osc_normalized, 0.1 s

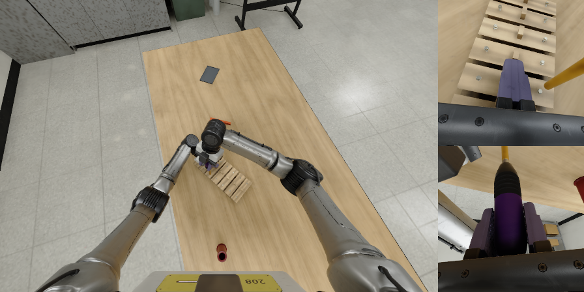R 385 50 985, -36 20 -91, -56 -83 4, 32. L 422 19 822, -53 -73 -43, -81 59 -1, 0. Base. Head 0 69. Camera 216 0 1614, 37 0 -93, 0 -100 0

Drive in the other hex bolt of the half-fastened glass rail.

[0.012, 0.004, -0.007, 0.000, 0.000, 0.000, 0.99, 0.000, 0.000, 0.000, 0.000, 0.000, 0.000, 1.00, 0.000, 0.000, 0.000, 0.000, 0.000]
